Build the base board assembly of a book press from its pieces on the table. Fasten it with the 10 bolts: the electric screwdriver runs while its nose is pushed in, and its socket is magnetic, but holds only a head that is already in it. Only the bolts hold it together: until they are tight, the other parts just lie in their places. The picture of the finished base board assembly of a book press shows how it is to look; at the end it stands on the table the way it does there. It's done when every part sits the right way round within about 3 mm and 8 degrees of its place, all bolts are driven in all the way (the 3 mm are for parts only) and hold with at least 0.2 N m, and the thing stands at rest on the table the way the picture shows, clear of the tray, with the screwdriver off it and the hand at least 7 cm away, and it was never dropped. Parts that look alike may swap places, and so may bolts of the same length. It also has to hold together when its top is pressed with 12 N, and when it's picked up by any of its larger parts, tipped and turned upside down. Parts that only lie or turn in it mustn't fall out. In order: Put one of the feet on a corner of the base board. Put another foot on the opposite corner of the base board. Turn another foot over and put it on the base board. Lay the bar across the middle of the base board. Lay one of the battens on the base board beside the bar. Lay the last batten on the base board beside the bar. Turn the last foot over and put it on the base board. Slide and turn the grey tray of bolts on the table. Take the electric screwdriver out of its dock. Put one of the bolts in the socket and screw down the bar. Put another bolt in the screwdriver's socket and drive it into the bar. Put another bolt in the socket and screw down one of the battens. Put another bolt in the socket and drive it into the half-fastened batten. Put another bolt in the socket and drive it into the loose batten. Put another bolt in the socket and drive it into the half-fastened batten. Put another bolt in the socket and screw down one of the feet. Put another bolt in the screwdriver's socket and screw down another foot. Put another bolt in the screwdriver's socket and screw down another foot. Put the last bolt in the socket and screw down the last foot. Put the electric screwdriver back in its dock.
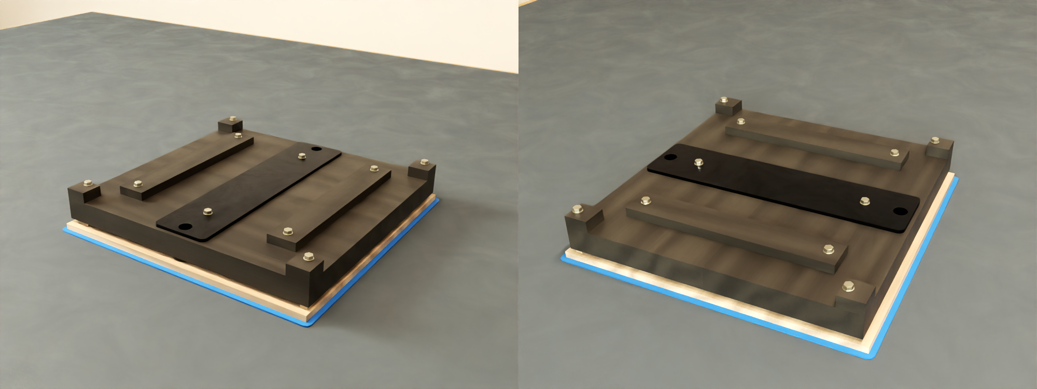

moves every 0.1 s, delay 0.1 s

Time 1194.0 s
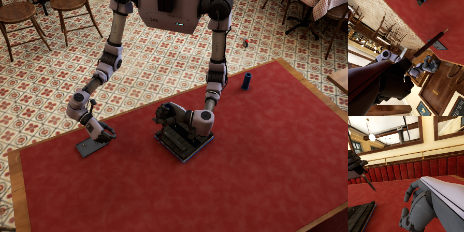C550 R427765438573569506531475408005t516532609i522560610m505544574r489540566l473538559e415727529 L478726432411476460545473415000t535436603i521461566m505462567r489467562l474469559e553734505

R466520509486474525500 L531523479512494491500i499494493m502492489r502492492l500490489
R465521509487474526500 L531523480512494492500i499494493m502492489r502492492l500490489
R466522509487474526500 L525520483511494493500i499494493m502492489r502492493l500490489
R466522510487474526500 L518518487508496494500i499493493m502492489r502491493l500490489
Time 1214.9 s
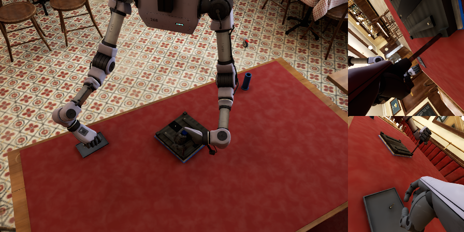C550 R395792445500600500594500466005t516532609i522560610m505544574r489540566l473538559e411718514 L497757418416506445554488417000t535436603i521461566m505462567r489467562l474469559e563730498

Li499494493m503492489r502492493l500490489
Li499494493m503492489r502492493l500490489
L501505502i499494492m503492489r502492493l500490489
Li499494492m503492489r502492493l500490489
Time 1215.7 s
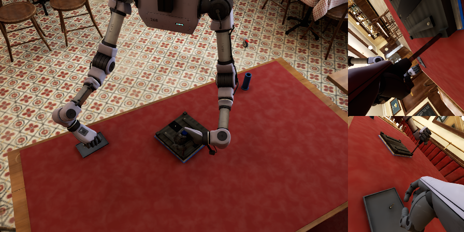C550 R395792445500600500594500466005t516532609i522560610m505544574r489540566l473538559e411718514 L497758418416506445554488417000t535436603i521461566m505462567r489467562l474469559e563730498

Li499494493m503492489r502491493l500490489
Li499494493m503492489r502492493l500490489
Li499494493m503492489r502492493l500490489
Li499494493m503492489r502492493l500490489
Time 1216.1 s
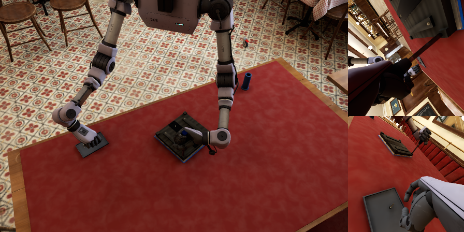C550 R395792445500600500594500466005t516532609i522560610m505544574r489540566l473538559e411718514 L497758418416506445554488417000t535436603i521461566m505462567r489467562l474469559e563730498

L501505502i499494492m503492489r502492493l500490489
Li499494492m503492489r502492493l500490489
Li499494493m503492489r502492493l500490489
Li499494493m503492489r502492493l500490489
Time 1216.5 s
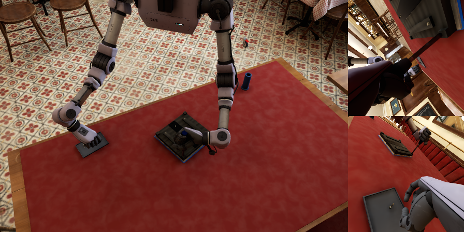C550 R395792445500600500594500466005t516532609i522560610m505544574r489540566l473538559e411718514 L497758418416506445554488417000t535436603i521461566m505462567r489467562l474469559e563730498

L501504502i499493493m503492489r502491493l500490489
Li499494493m503492489r502491493l500490489
Li499494493m503492489r502492493l500490489
Li499494493m503492489r502492493l500490489
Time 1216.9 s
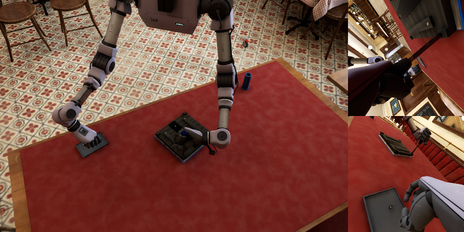C550 R395792445500600500594500466005t516532609i522560610m505544574r489540566l473538559e411718514 L497758418417506445554488417000t535436603i521461566m505462567r489467562l474469559e563730498

Li499494493m503492489r502492493l500490489
Li499494492m503492489r502492492l500490489
Li499494492m503492489r502492492l500490489
Li499494493m503492489r502491493l500490489
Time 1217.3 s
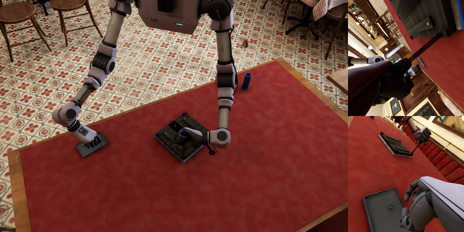C550 R395792445500600500594500466005t516532609i522560610m505544574r489540566l473538559e411718514 L497758418416506445554488417000t535436603i521461566m505462567r489467562l474469559e563730498

Li499494493m503492489r502491493l500490489
Li499494493m503492489r502491493l500490489
Li499494493m503492489r502492493l500490489
Li499494493m503492489r502492493l500490489
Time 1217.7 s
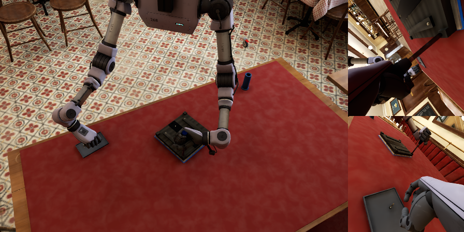C550 R395792445500600500594500466005t516532609i522560610m505544574r489540566l473538559e411718514 L497758418416506445554488417000t535436603i521461566m505462567r489467562l474469559e563730498

Li499494493m503492489r502492493l500490489
Li499494493m503492490r502492493l500490489
Li499494493m503492490r502492493l500490489
Li499494493m503492490r502492493l500490489
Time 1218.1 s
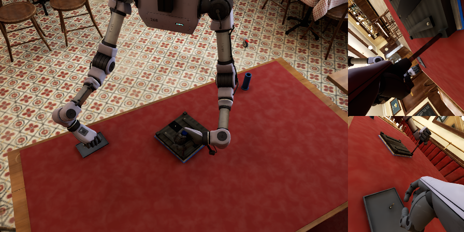C550 R395792445500600500594500466005t516532609i522560610m505544574r489540566l473538559e411718514 L497758418416506445554488417000t535436603i521461566m505462567r489467562l474469559e563730498

Li499494493m503492489r502492493l500490489
Li499494493m503492489r502492493l500490489
Li499494493m503492489r502492493l500490489
Li499494493m503492489r502492493l500490489
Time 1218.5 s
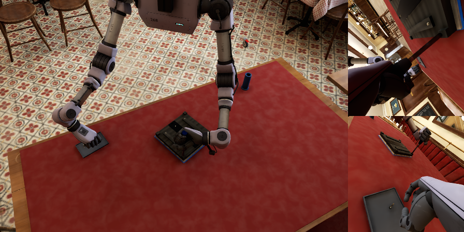C550 R395792445500600500594500466005t516532609i522560610m505544574r489540566l473538559e411718514 L497758418416506445554488417000t535436603i521461566m505462567r489467562l474469559e563730498

Li499494493m503492489r502492493l500490489
Li499494493m503492490r502492493l500490489
Li499494493m503492490r502492492l500490489
Li499494493m503492489r502492492l500490489
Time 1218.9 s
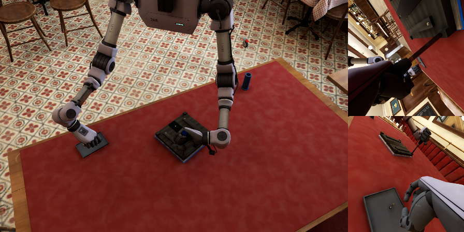C550 R395792445500600500594500466005t516532609i522560610m505544574r489540566l473538559e411718514 L497758418416506445554488417000t535436603i521461566m505462567r489467562l474469559e563730498

Li499494493m503492489r502491493l500490489
Li499494493m503492489r502491493l500490489
Li499494493m503492489r502491493l500490489
Li499494493m503492489r502492493l500490489
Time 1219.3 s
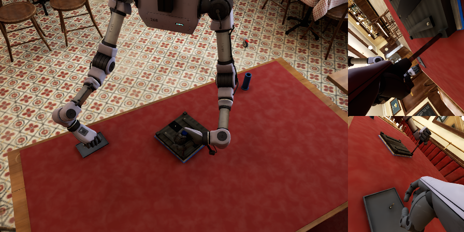C550 R395792445500600500594500466005t516532609i522560610m505544574r489540566l473538559e411718514 L497758418416506445554488417000t535436603i521461566m505462567r489467562l474469559e563730498

Li499494493m503492489r502492493l500490489
Li499494493m503492489r502492493l500490489
Li499494493m503492489r502492492l500490489
Li499494493m503492489r502492492l500490489
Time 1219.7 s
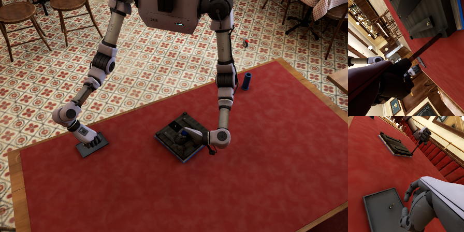C550 R395792445500600500594500466005t516532609i522560610m505544574r489540566l473538559e411718514 L497758418416506445554488417000t535436603i521461566m505462567r489467562l474469559e563730498

Li499494492m503492489r502491493l500490489
Li499494493m503492490r502491493l500490489
Li499494493m503492490r502491493l500490489
Li499494493m503492489r502492493l500490489
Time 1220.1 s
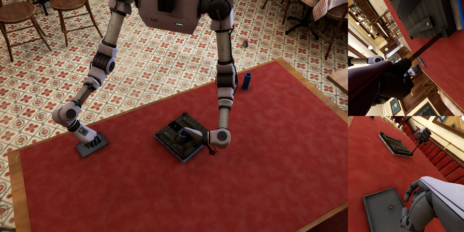C550 R395792445500600500594500466005t516532609i522560610m505544574r489540566l473538559e411718514 L497758418416506445554488417000t535436603i521461566m505462567r489467562l474469559e563730498

Li499494492m503492489r502492493l500490489
Li499494492m503492489r502492493l500490489
Li499494493m503492489r502492492l500490489
L501505502i499494493m503492489r502492492l500490489
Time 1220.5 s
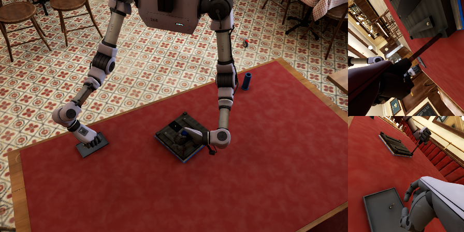C550 R395792445500600500594500466005t516532609i522560610m505544574r489540566l473538559e411718514 L497758418416506445554488417000t535436603i521461566m505462567r489467562l474469559e563730498

Li499494493m503492489r502491493l500490489
Li499494493m503492490r502491493l500490489
Li499494493m503492490r502491493l500490489
Li499494493m503492489r502492493l500490489
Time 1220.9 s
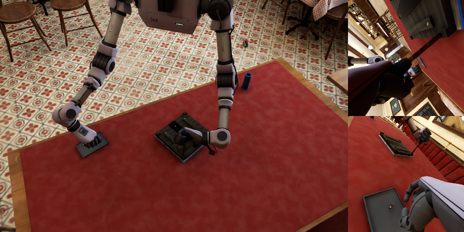C550 R395792445500600500594500466005t516532609i522560610m505544574r489540566l473538559e411718514 L497758418417506445554488417000t535436603i521461566m505462567r489467562l474469559e563730498

Li499494493m503492489r502492493l500490489
Li499494493m503492489r502492493l500490489
Li499494493m503492489r502492493l500490489
Li499494492m503492489r502492493l500490489
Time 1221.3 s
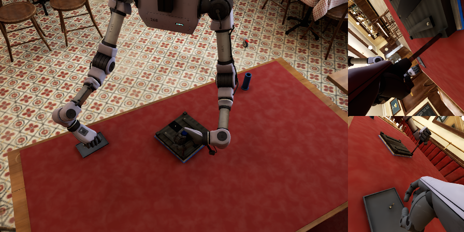C550 R395792445500600500594500466005t516532609i522560610m505544574r489540566l473538559e411718514 L497758418417506445554488417000t535436603i521461566m505462567r489467562l474469559e563730498

Li499494492m503492489r502492492l500490489
Li499494493m503492489r502492492l500490489
Li499494493m503492489r502491493l500490489
Li499494493m503492489r502491493l500490489
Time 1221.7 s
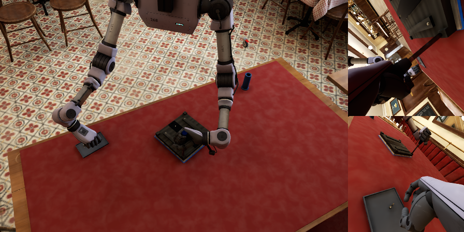C550 R395792445500600500594500466005t516532609i522560610m505544574r489540566l473538559e411718514 L497758418416506445554488417000t535436603i521461566m505462567r489467562l474469559e563730498

Li499494493m503492489r502491493l500490489
Li499494493m503492489r502492493l500490489
Li499494492m503492489r502492493l500490489
Li499494492m503492489r502492492l500490489
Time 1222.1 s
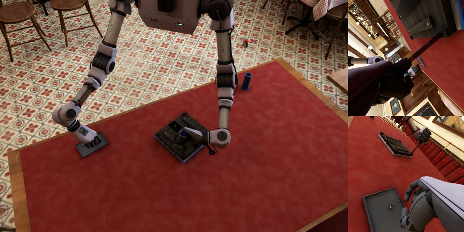C550 R395792445500600500594500466005t516532609i522560610m505544574r489540566l473538559e411718514 L497758418416506445554488416000t535436603i521461566m505462567r489467562l474469559e563730498

Li499494493m503492489r502492492l500490489
Li499494493m503492489r502492493l500490489
Li499494493m503492489r502491493l500490489
Li499494493m503492489r502491493l500490489
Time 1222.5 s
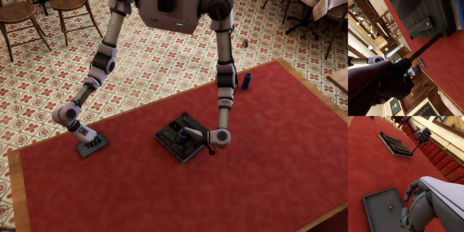C550 R395792445500600500594500466005t516532609i522560610m505544574r489540566l473538559e411718514 L497758418416506445554488416000t535436603i521461566m505462567r489467562l474469559e563730498

Li499494493m503492489r502491493l500490489
Li499494492m503492489r502492493l500490489
Li499494492m503492489r502492492l500490489
Li499494493m503492489r502492492l500490489
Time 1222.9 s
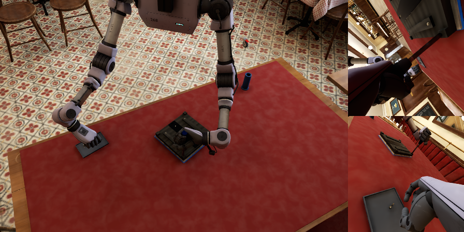C550 R395792445500600500594500466005t516532609i522560610m505544574r489540566l473538559e411718514 L497758418416506445554488416000t535436603i521461566m505462567r489467562l474469559e563730498

Li499494493m503492489r502492493l500490489
Li499494493m503492489r502491493l500490489
Li499494493m503492489r502491493l500490489
Li499494493m503492489r502491493l500490489
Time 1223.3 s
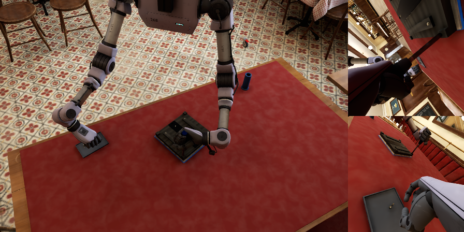C550 R395792445500600500594500466005t516532609i522560610m505544574r489540566l473538559e411718514 L497758418416506445554488417000t535436603i521461566m505462567r489467562l474469559e563730498

Li499494492m503492489r502492493l500490489
Li499494492m503492489r502492493l500490489
Li499494493m503492489r502492492l500490489
Li499494493m503492489r502492492l500490489
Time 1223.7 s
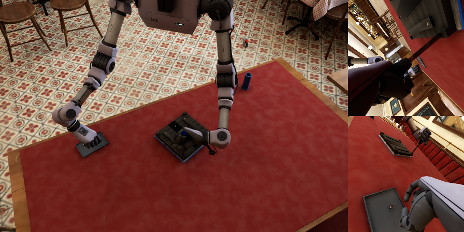C550 R395792445500600500594500466005t516532609i522560610m505544574r489540566l473538559e411718514 L497758418416506445554488417000t535436603i521461566m505462567r489467562l474469559e563730498

Li499494493m503492489r502492493l500490489
Li499494493m503492489r502491493l500490489
Li499494493m503492489r502491493l500490489
Li499494493m503492489r502492493l500490489
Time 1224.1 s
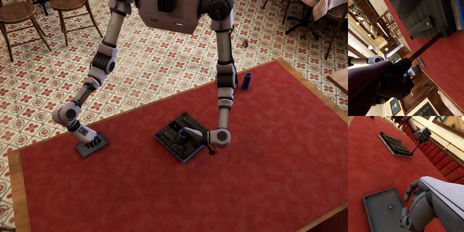C550 R395792445500600500594500466005t516532609i522560610m505544574r489540566l473538559e411718514 L497758418416506445554488416000t535436603i521461566m505462567r489467562l474469559e563730498

Li499494492m503492489r502492493l500490489
Li499494492m503492489r502492493l500490489
Li499494493m503492489r502492492l500490489
Li499494493m503492489r502492492l500490490
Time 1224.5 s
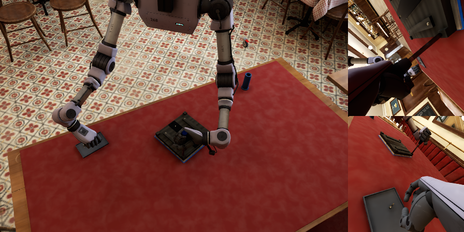C550 R395792445500600500594500466005t516532609i522560610m505544574r489540566l473538559e411718514 L497758418416506445554488417000t535436603i521461566m505462567r489467562l474469559e563730498

Li499494493m503492489r502492493l500490490
Li499494492m503492489r502491493l500490489
Li499494492m503492489r502491493l500490489
Li499494492m503492489r502492493l500490489
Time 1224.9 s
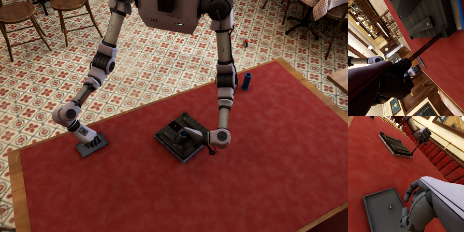C550 R395792445500600500594500466005t516532609i522560610m505544574r489540566l473538559e411718514 L497758418416506445554488417000t535436603i521461566m505462567r489467562l474469559e563730498

Li499494493m503492489r502492492l500490489
Li499494493m503492489r502492492l500490489
Li499494493m503492489r502492492l500490489
Li499494492m503492489r502491493l500490489
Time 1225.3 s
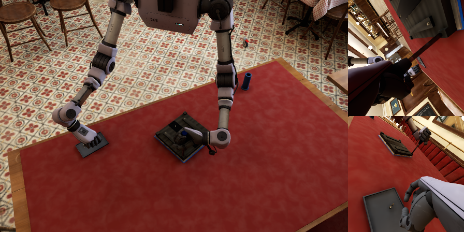C550 R395792445500600500594500466005t516532609i522560610m505544574r489540566l473538559e411718514 L497758418416506445554488417000t535436603i521461566m505462567r489467562l474469559e563730498

Li499494492m503492489r502491493l500490489
Li499494492m503492489r502492493l500490489
Li499494493m503492489r502492492l500490489
Li499494493m503492489r502492492l500490489
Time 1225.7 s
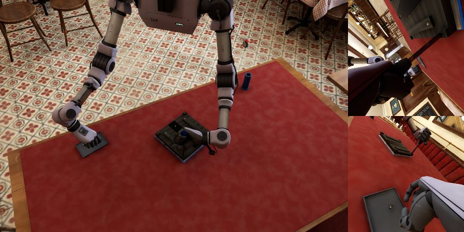C550 R395792445500600500594500466005t516532609i522560610m505544574r489540566l473538559e411718514 L497758418416506445554488417000t535436603i521461566m505462567r489467562l474469559e563730498

Li499494493m503492489r502492493l500490489
Li499494492m503492489r502491493l500490489
Li499494492m503492489r502491493l500490489
Li499494492m503492489r502492493l500490489
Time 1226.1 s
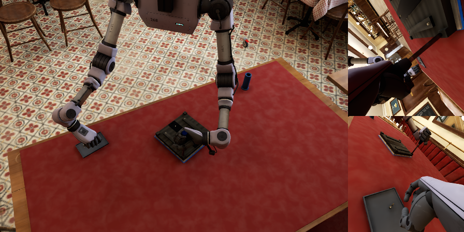C550 R395792445500600500594500466005t516532609i522560610m505544574r489540566l473538559e411718514 L497758418416506445554488417000t535436603i521461566m505462567r489467562l474469559e563730498

Li499494493m503492489r502492492l500490489
Li499494493m503492489r502492492l500490489
Li499494492m503492489r502492492l500490489
Li499494492m503492489r502492493l500490489
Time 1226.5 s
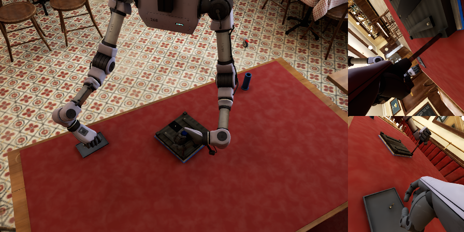C550 R395792445500600500594500466005t516532609i522560610m505544574r489540566l473538559e411718514 L497758418416506445554488417000t535436603i521461566m505462567r489467562l474469559e563730498

Li499494492m503492489r502491493l500490488
Li499494493m503492489r502491493l500490488
Li499494493m503492489r502492493l500490489
Li499494493m503492489r502492492l500490489
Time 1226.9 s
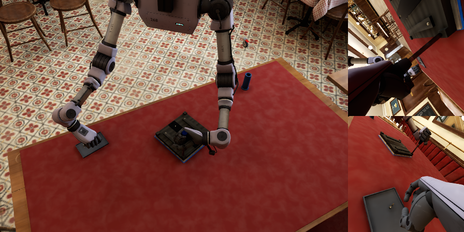C550 R395792445500600500594500466005t516532609i522560610m505544574r489540566l473538559e411718514 L497758418416506445554488417000t535436603i521461566m505462567r489467562l474469559e563730498

Li499494492m503492489r502492492l500490489
Li499494492m503492489r502492493l500490489
Li499494493m503492489r502491493l500490489
Li499494493m503492489r502491493l500490489
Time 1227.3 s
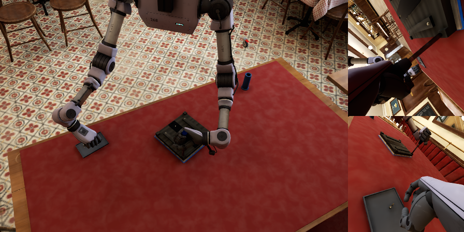C550 R395792445500600500594500466005t516532609i522560610m505544574r489540566l473538559e411718514 L497758418416506445554488416000t535436603i521461566m505462567r489467562l474469559e563730498

Li499494493m503492489r502492493l500490489
Li499494493m503492489r502492493l500490489
Li499494492m503492489r502492492l500490489
Li499494492m503492489r502492492l500490489
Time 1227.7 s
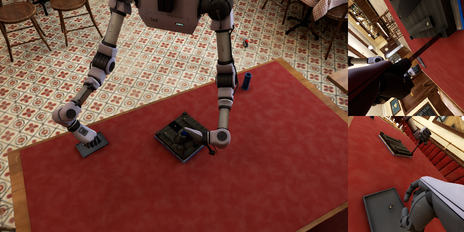C550 R395792445500600500594500466005t516532609i522560610m505544574r489540566l473538559e411718514 L497758418416506445554488416000t535436603i521461566m505462567r489467562l474469559e563730498

Li499494493m503492489r502492493l500490489
Li499494493m503492489r502491493l500490489
Li499494493m503492489r502491493l500490489
Li499494493m503492489r502492493l500490489
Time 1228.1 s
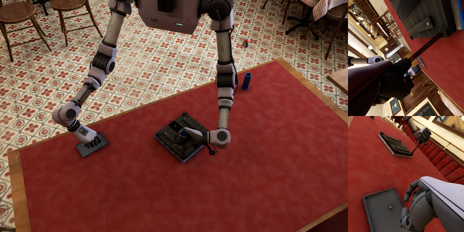C550 R395792445500600500594500466005t516532609i522560610m505544574r489540566l473538559e411718514 L497758418416506445554488416000t535436603i521461566m505462567r489467562l474469559e563730498

Li499494492m503492489r502492493l500490489
Li499494492m503492489r502492492l500490489
Li499494493m503492489r502492492l500490489
Li499494493m503492489r502492493l500490489
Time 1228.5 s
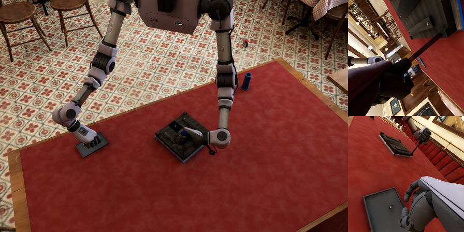C550 R395792445500600500594500466005t516532609i522560610m505544574r489540566l473538559e411718514 L497758418416506445554488416000t535436603i521461566m505462567r489467562l474469559e563730498

Li499494493m503492490r502491493l500490489
Li499494493m503492490r502491493l500490489
Li499494492m503492489r502492493l500490488
Li499494492m503492489r502492493l500490488
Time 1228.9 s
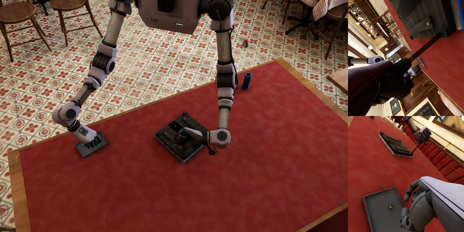C550 R395792445500600500594500466005t516532609i522560610m505544574r489540566l473538559e411718514 L497758418416506445554488417000t535436603i521461566m505462567r489467562l474469559e563730498

Li499494492m503492489r502492492l500490489
Li499494493m503492489r502492492l500490489
Li499494493m503492489r502491493l500490489
Li499494493m503492489r502491493l500490489
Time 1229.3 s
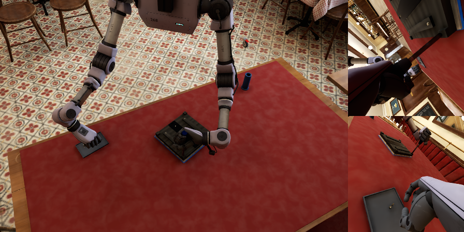C550 R395792445500600500594500466005t516532609i522560610m505544574r489540566l473538559e411718514 L497758418416506445554488416000t535436603i521461566m505462567r489467562l474469559e563730498

Li499494493m503492489r502491493l500490489
Rt501502497i500497504 Li499494493m503492489r502492493l500490489
Rt502506491i499493511 Li499494493m503492489r502492493l500490489
Rt504511480i499489513 Li499494492m503492489r502492492l500490489
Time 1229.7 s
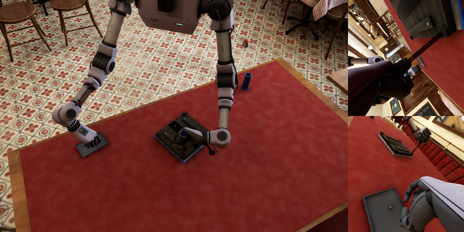C550 R395792445500600500594500466004t516533608i522560611m505544574r489540566l473538559e411718514 L497758418416506445554488416000t535436603i521461566m505462567r489467562l474469559e563730498

Rt504509477i499491509 Li499494492m503492489r502492492l500490489
Ri499493503 Li499494493m503492489r502492493l500490489
Ri500495500 Li499494493m503492489r502491493l500490489
Rt501500496 Li499494493m503492489r502491493l500490489
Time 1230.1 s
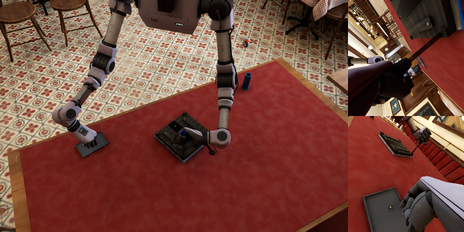C550 R395792445500600500594500466000t520544583i521549625m505544574r489540566l473538559e411718514 L497758418416506445554488416000t535436603i521461566m505462567r489467562l474469559e563730498

Li499494493m503492489r502491493l500490489
Li499494493m503492489r502492493l500490489
Li499494493m503492489r502492493l500490489
Li499494492m503492489r502492492l500490489
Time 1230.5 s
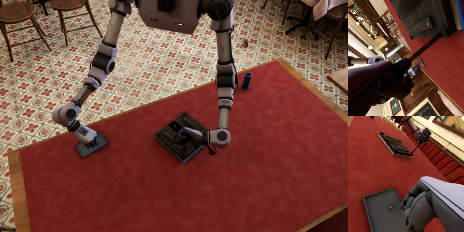C550 R395792445500600500594500466000t521544580i520547625m505544574r489540566l473538559e411718514 L497758418416506445554488417000t535436603i521461566m505462567r489467562l474469559e563730498

Li499494492m503492489r502492492l500490489
Li499494493m503492489r502492493l500490489
R500502502 Li499494493m503492489r502491493l500490489
R499506506 Li499494493m503492489r502491493l500490489
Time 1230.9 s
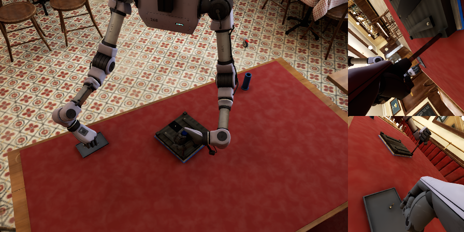C550 R395792445500600499594500466000t521544580i520547625m505544574r489540566l473538559e411718514 L497758418416506445554488417000t535436603i521461566m505462567r489467562l474469559e563730498

R498510509 Li499494493m503492489r502491493l500490489
R499509507 Li499494493m503492489r502492493l500490489
R500507503 Li499494492m503492489r502492493l500490489
R500507501 Li499494492m503492489r502492492l500490489
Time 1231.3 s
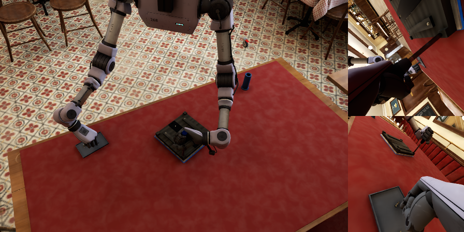C550 R394795448500600500594500466000t521544580i520547625m505544574r489540566l473538559e411719515 L497758418416506445554488416000t535436603i521461566m505462567r489467562l474469559e563730498

R500507501 Li499494493m503492489r502492492l500490489
R501505502 Li499494493m503492489r502492493l500490489
R502504504 Li499494493m503492489r502491493l500490489
R503502506 Li499494493m503492489r502491493l500490489
